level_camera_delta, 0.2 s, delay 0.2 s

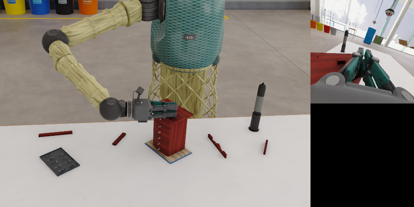R 83 636 1102, 99 5 12, 12 -3 -99, 6. Base. Camera 854, 1 49 87, 100 -3 0

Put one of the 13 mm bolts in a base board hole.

R499499500500500500515 B500500500
